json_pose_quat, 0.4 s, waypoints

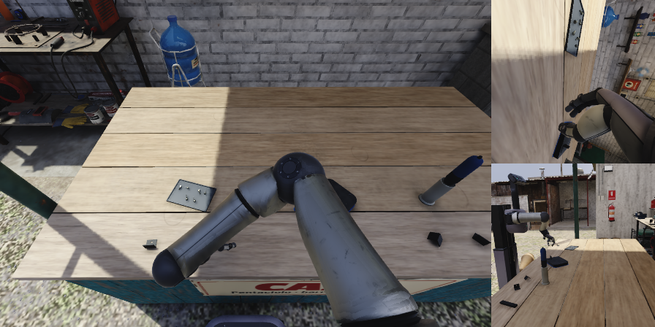R 344 36 69, 5 -70 -72, 100 8 0, 20, tips 12 23 104, 19 56 106, 5 55 105, -9 34 55. Base. Head 0 50. Camera 128 -1 647, 64 0 -77, 0 -100 0
{"arm": {"position": [0.344, 0.036, 0.069], "rotation": [0.276, 0.630, 0.679, -0.257], "gripper": 0.020, "thumb": [0.012, 0.023, 0.104], "index": [0.019, 0.056, 0.106], "middle": [0.005, 0.055, 0.105], "ring": [-0.009, 0.034, 0.055]}, "base": [0.000, 0.000, 0.000], "head": [-0.001, 0.871]}

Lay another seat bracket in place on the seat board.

{"arm": {"position": [0.344, 0.036, 0.070], "thumb": [0.013, 0.022, 0.105]}, "base": [0.000, 0.046, 0.000]}
